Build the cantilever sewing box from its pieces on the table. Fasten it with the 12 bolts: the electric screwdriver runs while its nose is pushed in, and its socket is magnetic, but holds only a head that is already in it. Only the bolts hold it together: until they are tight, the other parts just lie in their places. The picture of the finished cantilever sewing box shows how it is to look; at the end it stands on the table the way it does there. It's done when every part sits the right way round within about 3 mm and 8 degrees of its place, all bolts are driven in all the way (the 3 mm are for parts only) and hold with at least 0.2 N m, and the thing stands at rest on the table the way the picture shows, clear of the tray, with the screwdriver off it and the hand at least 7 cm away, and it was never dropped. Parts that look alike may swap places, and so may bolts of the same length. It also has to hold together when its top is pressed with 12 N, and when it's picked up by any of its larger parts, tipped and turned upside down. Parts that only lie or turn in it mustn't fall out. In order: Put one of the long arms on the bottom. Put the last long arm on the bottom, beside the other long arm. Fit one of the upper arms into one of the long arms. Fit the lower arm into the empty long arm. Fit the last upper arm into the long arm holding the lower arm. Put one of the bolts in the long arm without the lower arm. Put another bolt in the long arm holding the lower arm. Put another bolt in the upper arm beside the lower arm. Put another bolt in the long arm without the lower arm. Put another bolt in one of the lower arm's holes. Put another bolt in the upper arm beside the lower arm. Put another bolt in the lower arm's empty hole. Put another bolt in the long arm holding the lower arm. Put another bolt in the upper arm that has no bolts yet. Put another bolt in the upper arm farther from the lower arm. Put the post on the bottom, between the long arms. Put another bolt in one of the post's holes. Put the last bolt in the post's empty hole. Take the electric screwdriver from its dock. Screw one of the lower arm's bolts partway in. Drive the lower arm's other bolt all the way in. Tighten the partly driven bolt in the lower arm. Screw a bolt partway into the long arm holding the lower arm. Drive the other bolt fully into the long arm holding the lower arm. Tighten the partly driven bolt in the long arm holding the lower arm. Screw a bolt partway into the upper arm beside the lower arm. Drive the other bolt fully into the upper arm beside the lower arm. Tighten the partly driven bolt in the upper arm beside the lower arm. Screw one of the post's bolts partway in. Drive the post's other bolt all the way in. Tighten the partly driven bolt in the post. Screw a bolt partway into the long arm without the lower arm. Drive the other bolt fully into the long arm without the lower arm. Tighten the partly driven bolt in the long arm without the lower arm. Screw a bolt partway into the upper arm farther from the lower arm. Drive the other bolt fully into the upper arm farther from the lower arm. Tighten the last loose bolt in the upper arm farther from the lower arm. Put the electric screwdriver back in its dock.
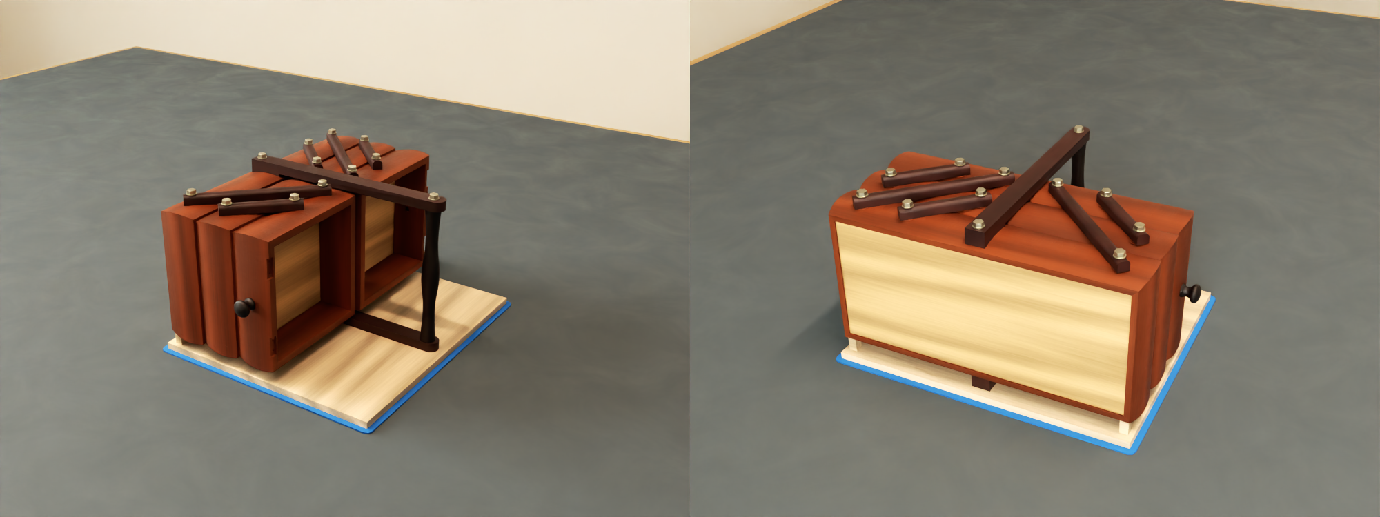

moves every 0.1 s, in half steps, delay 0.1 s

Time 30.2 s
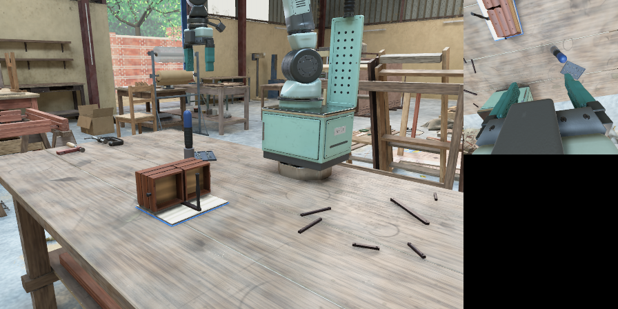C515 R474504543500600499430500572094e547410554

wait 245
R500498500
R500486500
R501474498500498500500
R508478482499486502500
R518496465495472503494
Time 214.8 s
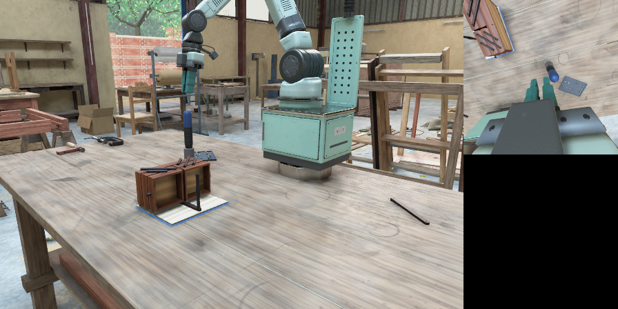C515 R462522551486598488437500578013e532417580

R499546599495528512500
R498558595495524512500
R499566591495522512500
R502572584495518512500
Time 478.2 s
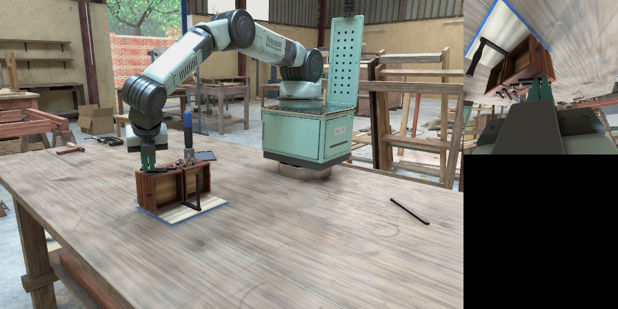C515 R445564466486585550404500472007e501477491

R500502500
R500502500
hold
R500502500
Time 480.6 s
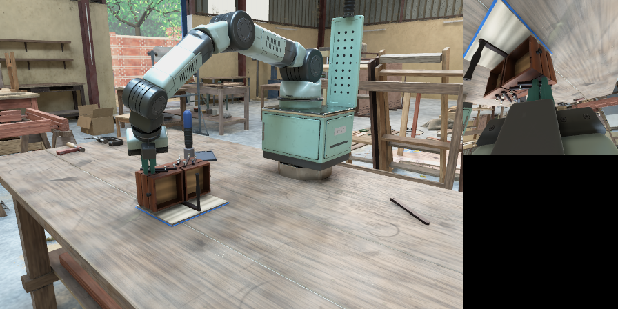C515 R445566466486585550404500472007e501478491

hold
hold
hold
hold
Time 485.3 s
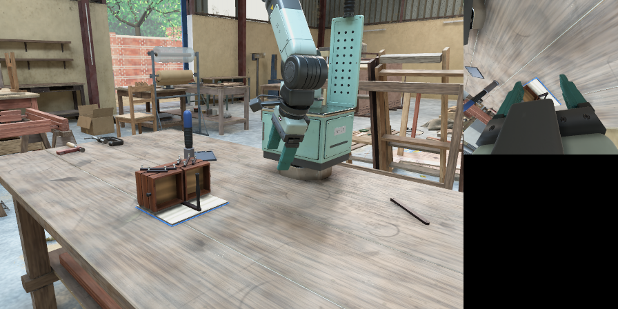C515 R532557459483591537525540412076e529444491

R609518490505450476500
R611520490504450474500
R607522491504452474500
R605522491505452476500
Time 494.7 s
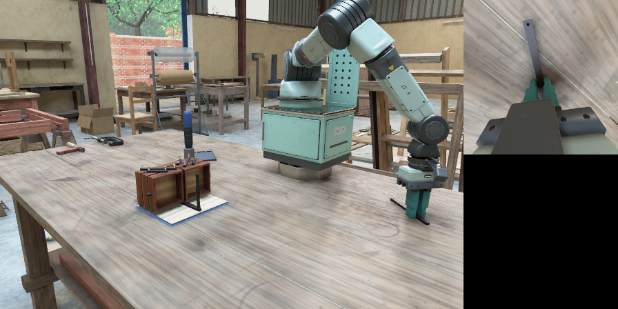C515 R620595455501600500599499511016e569474468

hold
R500502502502500500496
hold
hold
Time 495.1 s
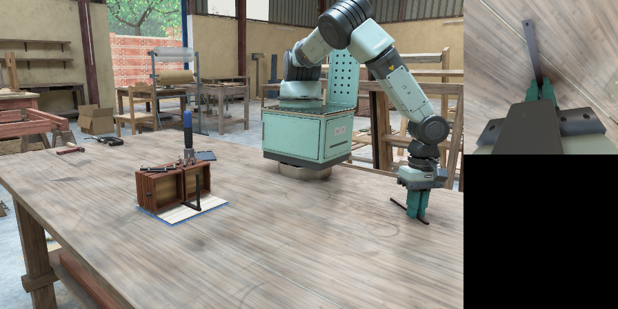C515 R620595455500600501599500511012e569474468

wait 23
R500492500
R500478500
R491460498498500500500
R477446497494498499500
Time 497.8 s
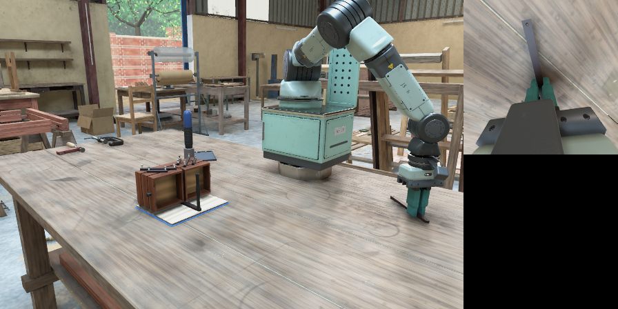C515 R620593455501600501599499511012e568473468

R450444496487494499500
R420454494482490500500
R401466491480488501500
R399470489479488499500
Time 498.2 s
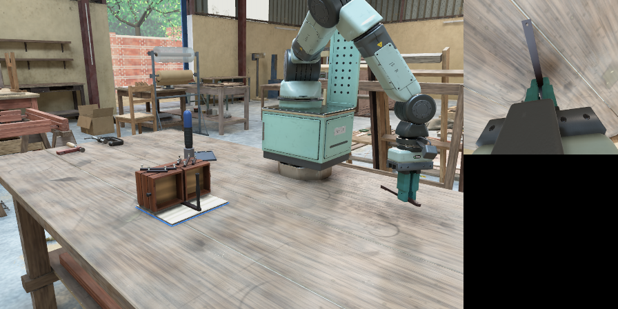C515 R610583454501600492599500516012e562459474

R398468488482486500500e449446535
R400466487484486502500
R404466484486486503500
R401466483486484503500
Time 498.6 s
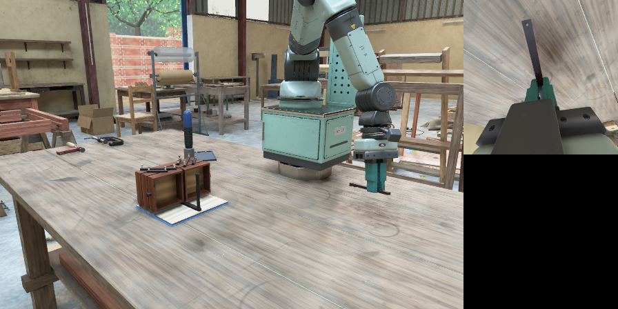C515 R589576451502598478597503525012e552447481

R399466483487484505500
R400468485491484504500
R398468488493484504500
R396468486493484506500
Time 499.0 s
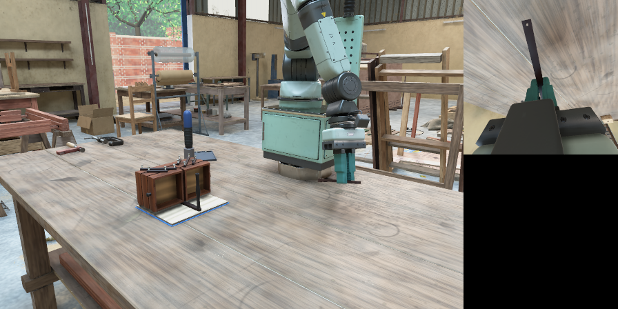C515 R568569448503595470593508535012e540440490

R398468488495486505500
R400470487498486507500
R397470490499486506500
R397470492501486506500
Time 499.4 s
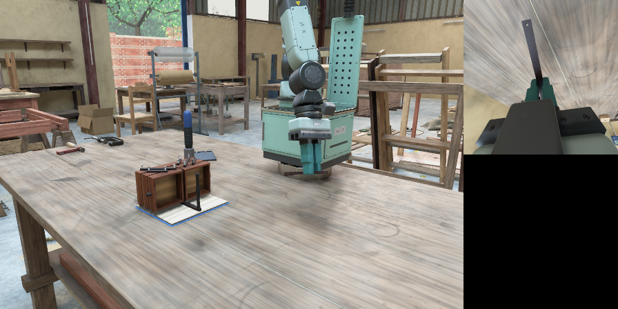C515 R546562445503594467588513545012e536433498

R399472498503486505500
R396476503503486505500
R393478507506488507500
R394480511508488506500
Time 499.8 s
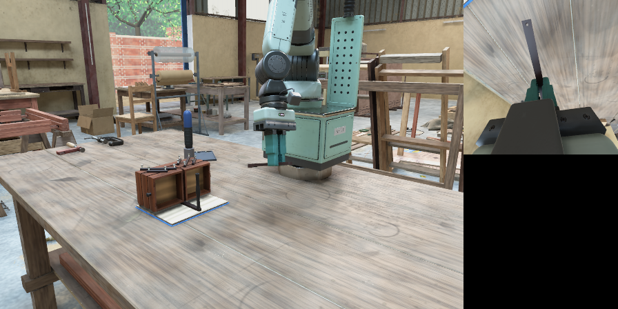C515 R524556444503595468582516555012e542431500

R397484519510488506500
R394486528509488504500
R399490535511490503500
R401494540513492503500
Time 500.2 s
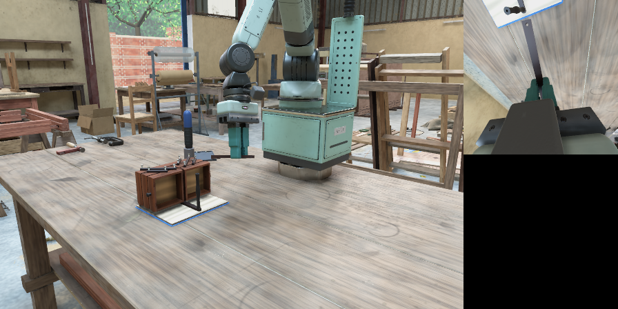C515 R502553448502597474576515563012e538432499

R408500547515492503500
R420504550517492502500
R433508553517494502500
R439512556516496500500e478524487
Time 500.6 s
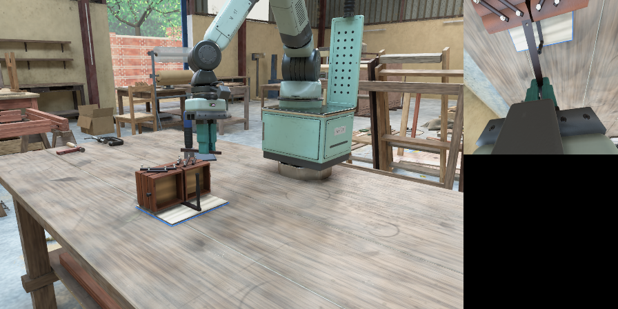C515 R483552457502599485572509569012e531436498

R453516551515498501500
R462522546513498501500
R474526535510498500500
R483534523
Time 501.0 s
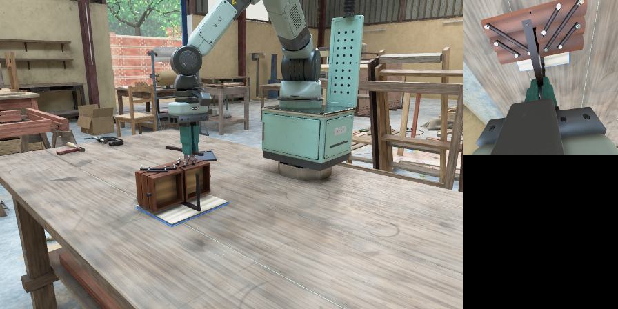C515 R472555468501600495570502571012e526441495

R492534510
R497530503
R500522500
R502514500
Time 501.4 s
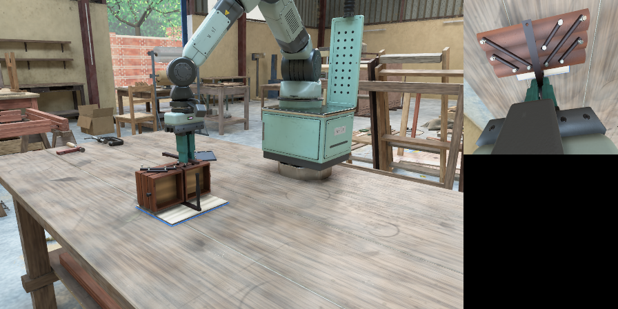C515 R470562471502600498570500571012e522445494

R502506500
R500502500
hold
hold
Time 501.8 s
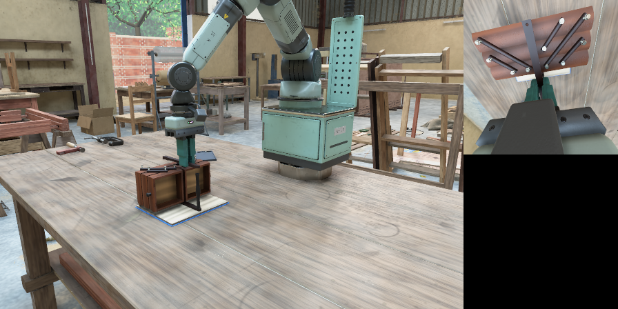C515 R470564471502600498570500571012e521446493

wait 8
R500504500502500500500
R500510500
R500516500
R500516500
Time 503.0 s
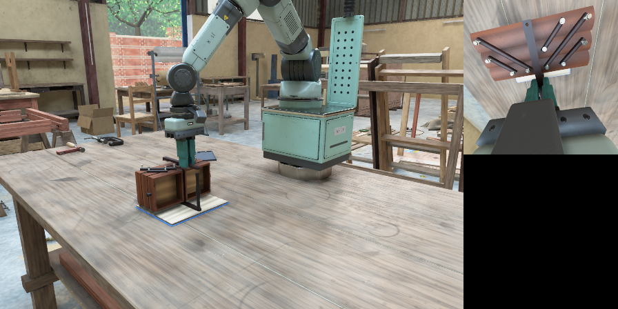C515 R470565471502600499570499571012e521447493

R500512500
R500508498
R500506500
R500504500
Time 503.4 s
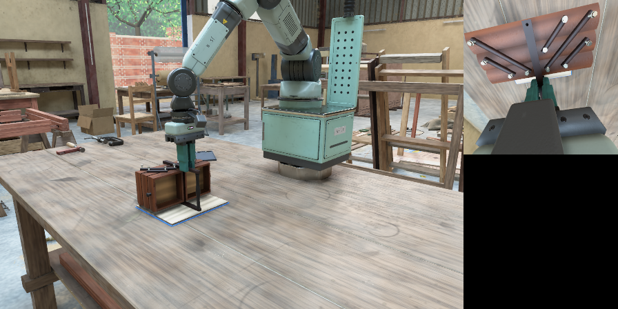C515 R470568471502600499570499571012e520449492

R500504500
hold
hold
hold
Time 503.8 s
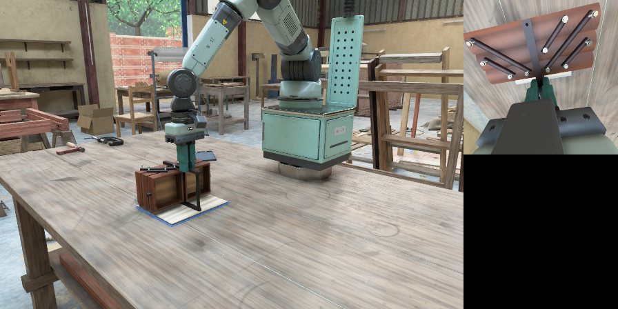C515 R470568471502600499570499571012e520449492

hold
hold
hold
hold
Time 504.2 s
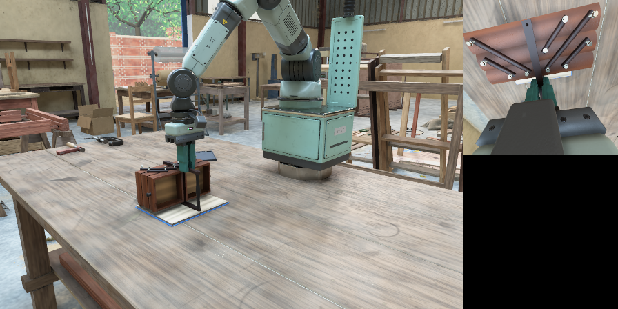C515 R470568471502600499570499571012e520449492

hold
hold
hold
hold
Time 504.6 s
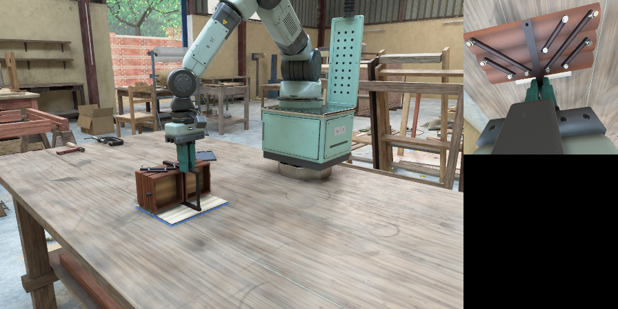C515 R470568471502600499570499571012e520449492

hold
hold
hold
hold
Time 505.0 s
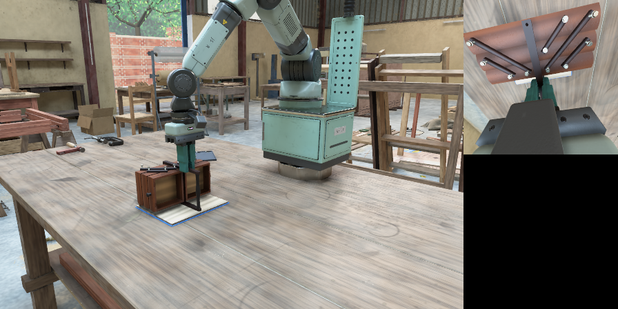C515 R470568471502600499570499571012e520449492

hold
hold
hold
hold
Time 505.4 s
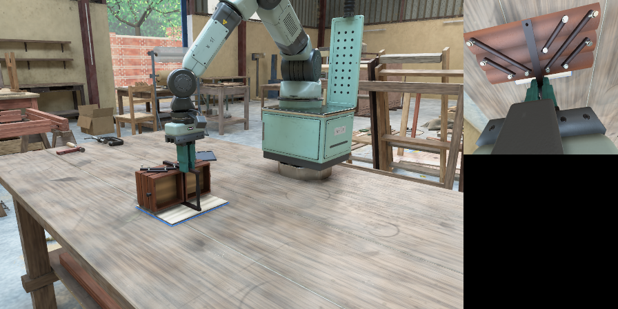C515 R470568471502600499570499571012e520449492

hold
hold
hold
hold
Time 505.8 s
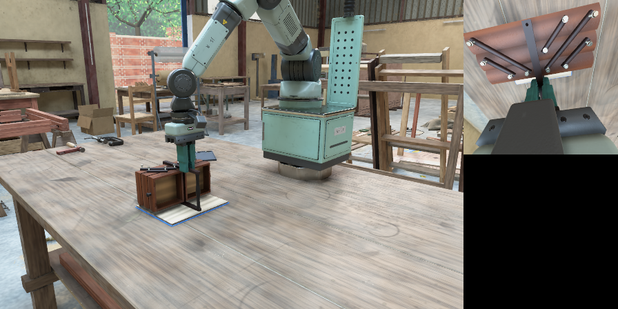C515 R470568471502600499570499571012e520449492

hold
hold
hold
hold
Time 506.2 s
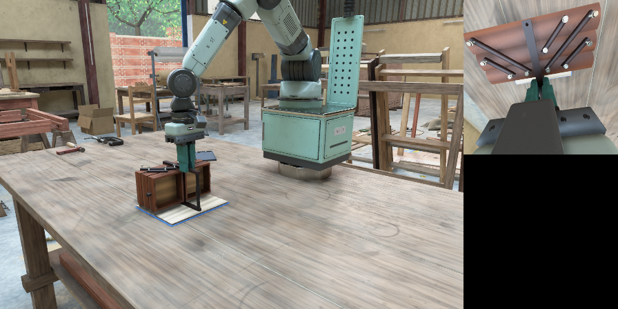C515 R470568471502600499570499571012e520449492

hold
hold
hold
hold
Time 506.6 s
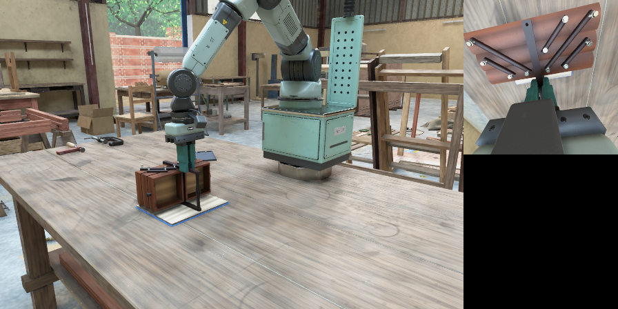C515 R470568471502600499570499571012e520449492

hold
hold
hold
hold
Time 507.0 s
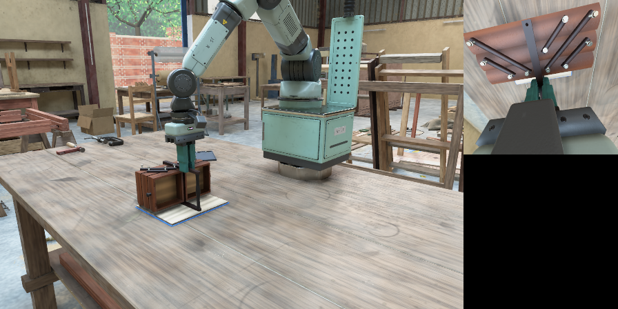C515 R470568471502600499570499571012e520449492

hold
hold
hold
hold
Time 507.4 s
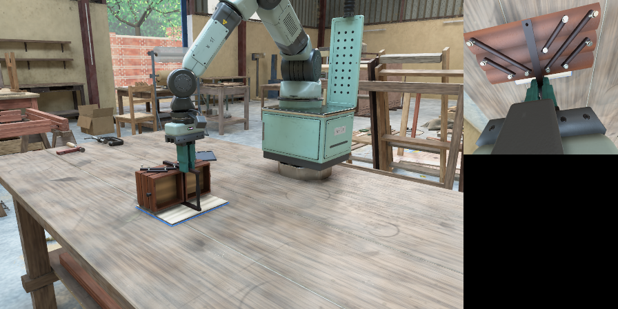C515 R470568471502600499570499571012e520449492

hold
hold
hold
hold
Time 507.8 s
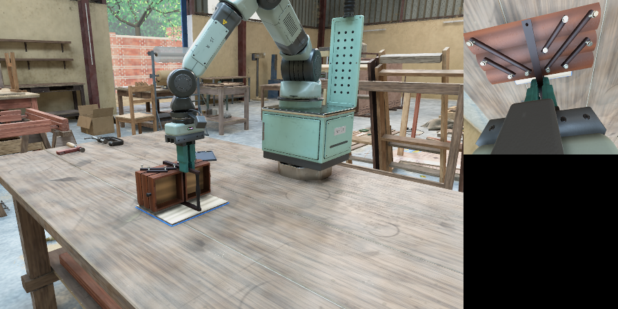C515 R470568471502600499570499571012e520449492

hold
hold
hold
hold
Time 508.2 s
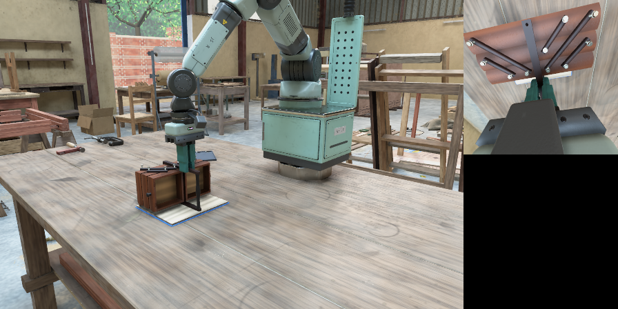C515 R470568471502600499570499571012e520449492

hold
hold
hold
hold
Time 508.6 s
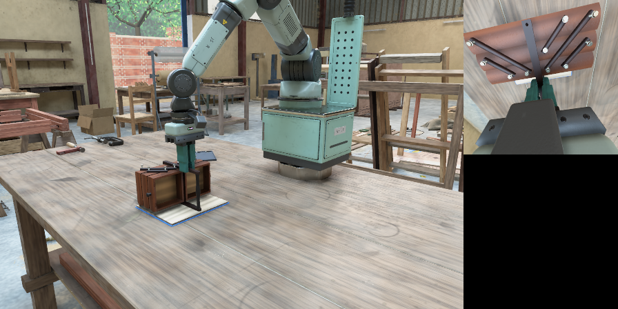C515 R470568471502600499570499571012e520449492

hold
hold
hold
hold
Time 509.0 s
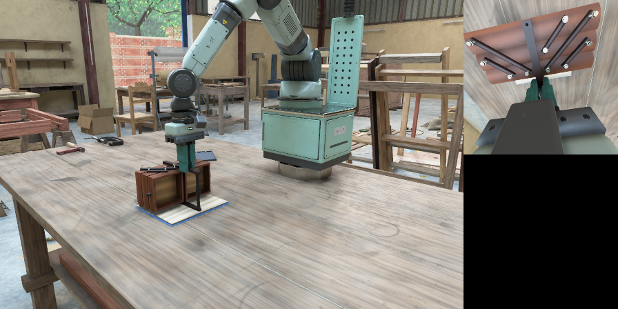C515 R470568471502600499570499571012e520449492

hold
hold
hold
hold
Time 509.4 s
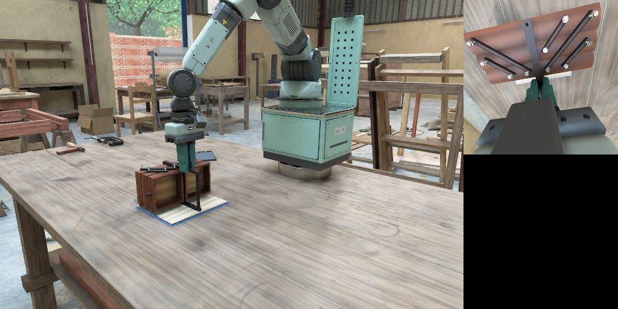C515 R470568471502600499570499571012e520449492

hold
hold
hold
R500502500500500500515
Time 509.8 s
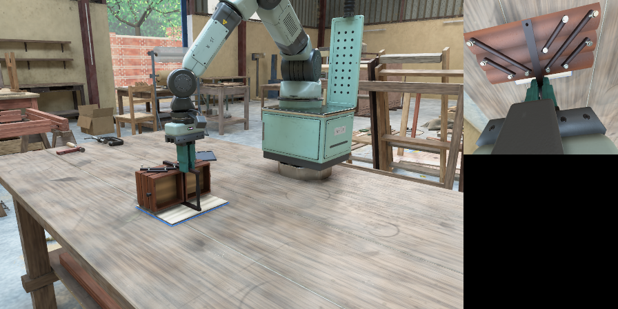C515 R470568471502600499570499571012e520449492

R500502500500500500507
hold
hold
hold
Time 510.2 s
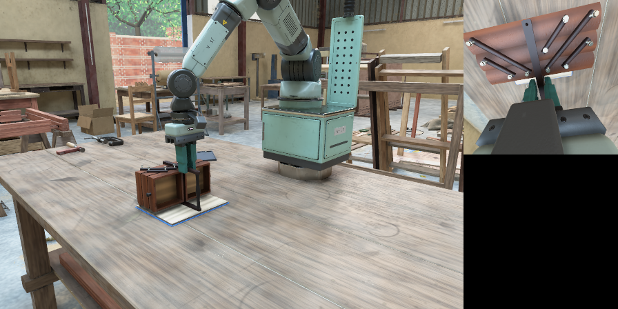C515 R470568471502600499570499571019e520449492

hold
R500496502
R502484501
R500466502
R496444509500508500500
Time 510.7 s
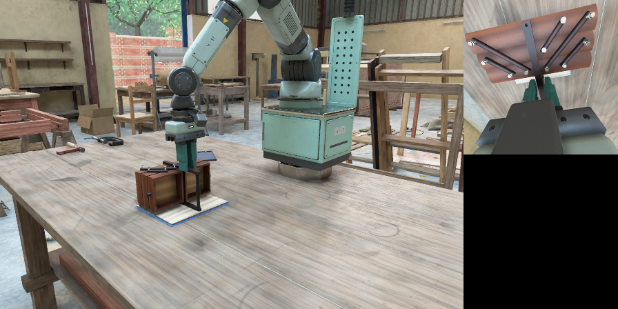C515 R470566472502600499570499571019e521448492

R489430523500518500500
R480422546502532501500
R475422566502546501503
R471426575504552501500
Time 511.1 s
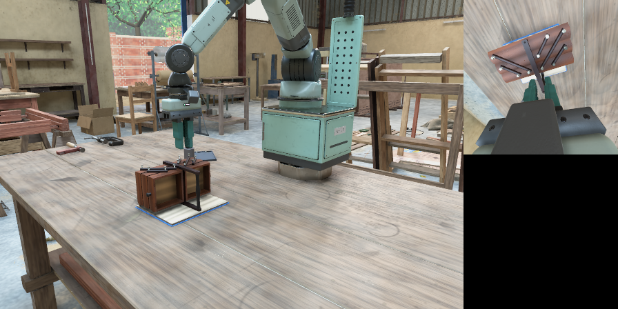C515 R467551479501600499581500558019e525440497

R470430581507556502500
R473436583507556502500
R473438591509558502495
R475448592510556500500e504490509
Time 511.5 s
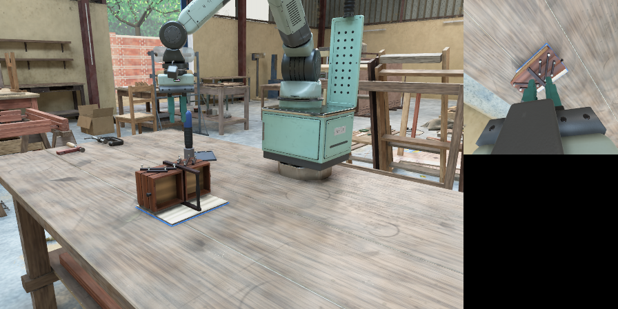C515 R461536496500600503598500521022e528433503

R477454594510556500494e500502498
R479460600512558499505
R482464603514558497500
R486472606514556497500
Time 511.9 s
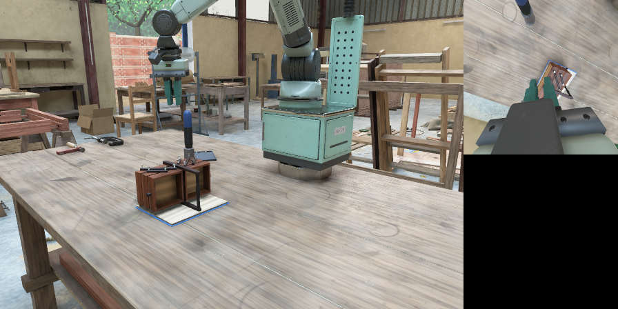C515 R456527516503599510598499479016e528432505

R491480609513556495500
R496488610515556492500
R498496612516554490503
R502506611516550488500
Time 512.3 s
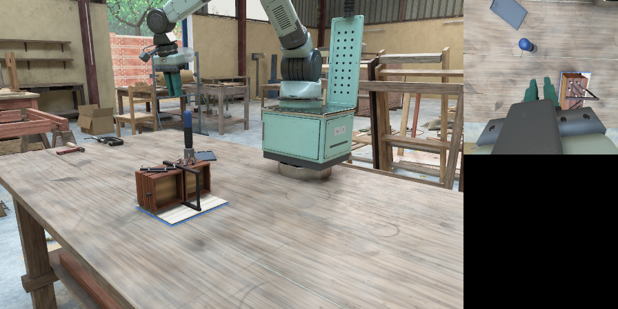C515 R454523539513598516581499442019e521435506

R504516612515550486495
R507524605513546485500
R509530605513544485500
R514538602510540483500
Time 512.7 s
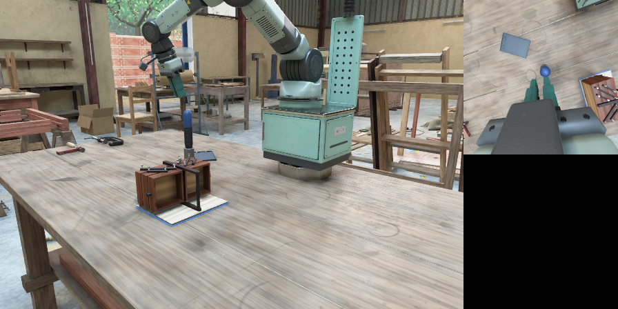C515 R455527562530594518556499417014e506443510

R517544597510538483500
R521550594508534482500e425568549
R520556590508530482500
R521562587506528482500
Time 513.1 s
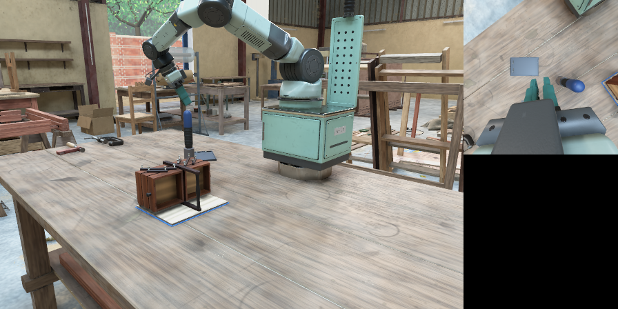C515 R459536582546588514532499405014e490455520

R522566583506526480500
R524568581504522481500
R524570574504520483500
R526576572504518483500
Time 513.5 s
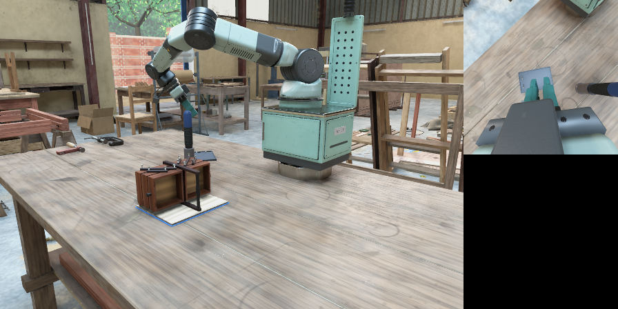C515 R464550600560580508514499401014e478471534

R527580568502514481500
R525576560500510484500
R524576556501508485500
R519568547501506487500
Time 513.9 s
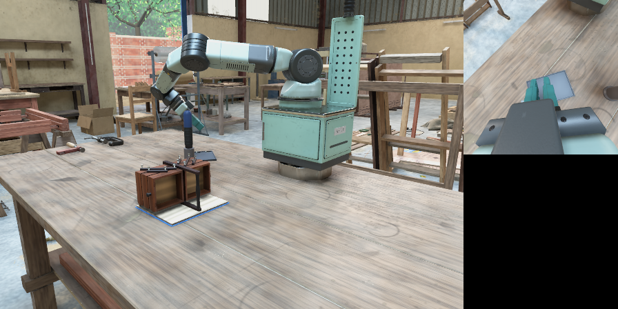C515 R469567613570571502504499400014e471488550

R518564539502506489500
R514560534502504491500
R510556526501504494500
R506550515
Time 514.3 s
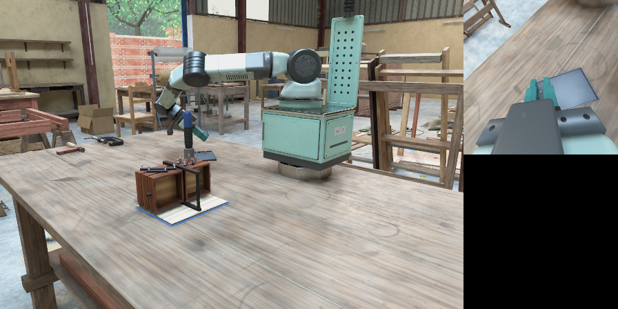C515 R473580621576565500500499400014e470502561

R503544505
R500536500
R500528500
R500520500
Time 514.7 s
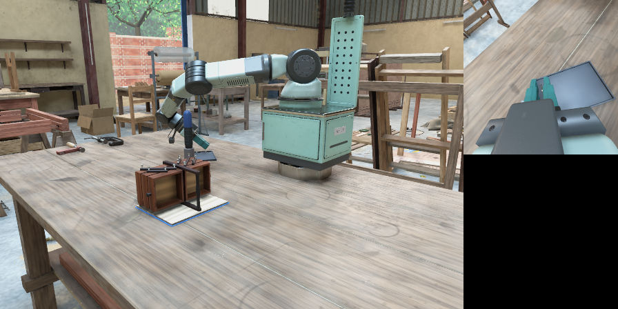C515 R473589622576565499499499400014e471510566

R500514498500500500500
hold
R499500496
R501498494
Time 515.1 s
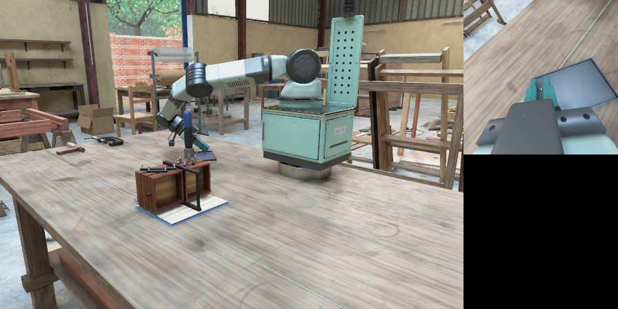C515 R473591622576564499499499400014e471512566

R501500494
R501500494
R499500494
R499500494
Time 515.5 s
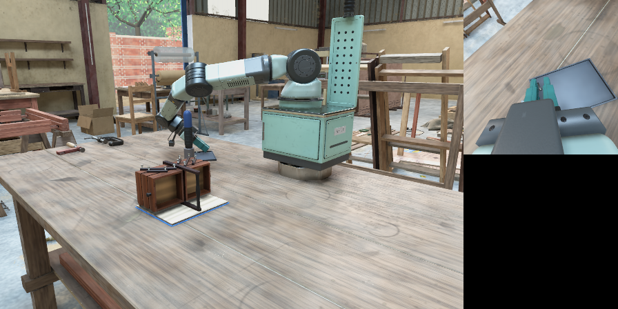C515 R473591621576565499499499400014e471512565

R501500494
R501500494
R499496496
R500488500500498502500
